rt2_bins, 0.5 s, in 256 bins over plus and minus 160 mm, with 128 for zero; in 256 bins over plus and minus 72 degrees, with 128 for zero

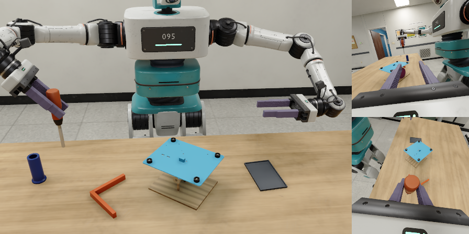R 478 -345 1041, 0 65 -76, 100 0 1, 37. L 381 316 962, -1 -100 2, -100 1 0, 60. Base. Camera 1355 -82 1503, -86 8 -50, 9 100 0

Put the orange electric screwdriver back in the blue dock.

0 110 50 114 128 128 128 200 128 128 128 128 128 128 135 128 128 128
